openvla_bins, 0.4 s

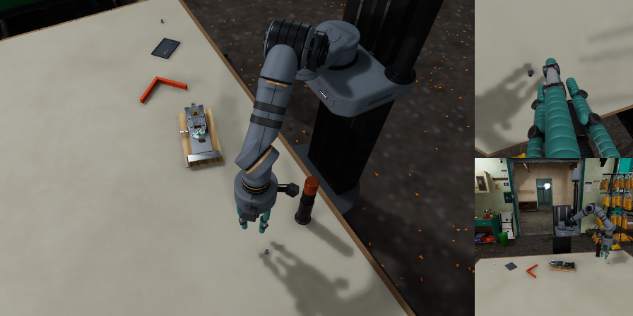R 46 172 1020, 2 59 81, -71 -56 42, 38. Base. Camera 1025, -2 -59 -81

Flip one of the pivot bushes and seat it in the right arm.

133 135 128 127 125 124 83 128 128 128
